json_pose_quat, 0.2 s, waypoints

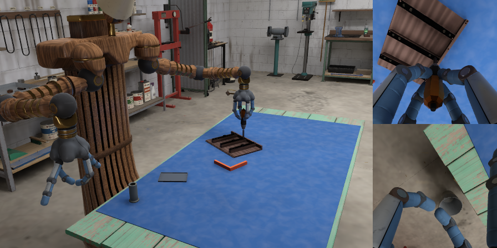R 469 -743 290, 0 0 -100, 99 17 0, 6, tips 0 -13 163, 136 0 166, 0 13 163, -146 0 157. L 600 506 176, 2 -3 -100, -71 71 -3, 24, tips 0 21 179, 22 2 178, 3 -23 179, -20 -2 178. Base. Camera 1338 -1448 866, -48 81 -33, 87 50 -3
{"right": {"position": [0.469, -0.743, 0.290], "rotation": [0.001, 0.644, 0.765, -0.001], "gripper": 0.006, "thumb": [0.000, -0.013, 0.163], "index": [0.136, 0.000, 0.166], "middle": [0.000, 0.013, 0.163], "ring": [-0.146, 0.000, 0.157]}, "left": {"position": [0.600, 0.506, 0.176], "rotation": [0.004, -0.382, 0.924, -0.016], "gripper": 0.024, "thumb": [0.000, 0.021, 0.179], "index": [0.022, 0.002, 0.178], "middle": [0.003, -0.023, 0.179], "ring": [-0.020, -0.002, 0.178]}, "base": [0.000, 0.000, 0.000]}

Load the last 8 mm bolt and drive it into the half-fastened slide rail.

{"right": {"rotation": [-0.001, 0.644, 0.765, 0.000], "index": [0.142, 0.000, 0.161], "middle": [0.000, 0.012, 0.162], "ring": [-0.145, 0.000, 0.158]}, "left": {"position": [0.600, 0.506, 0.172], "rotation": [0.006, -0.382, 0.924, -0.012], "gripper": 0.009, "thumb": [0.003, -0.007, 0.161], "index": [-0.007, 0.002, 0.161], "middle": [0.001, 0.015, 0.153], "ring": [0.006, -0.002, 0.162]}}
